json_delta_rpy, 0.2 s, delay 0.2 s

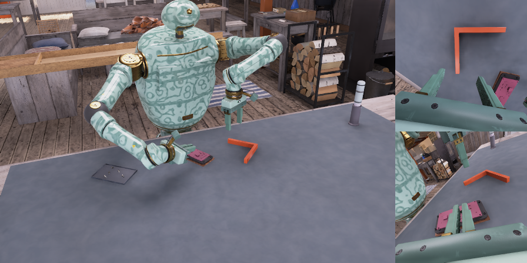R 511 -166 832, -33 90 -30, 94 30 -14, 6. L 485 53 864, -1 0 -100, 34 -94 0, 68. Base. Camera 1531 -666 1503, -78 41 -47, 49 87 -5

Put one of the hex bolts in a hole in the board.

{"right": {"position": {"x": 0.9, "y": 2.5, "z": -7.2}, "rotation": {"roll": 1.4, "pitch": -1.2, "yaw": 0.6}, "grip": 0.03}}
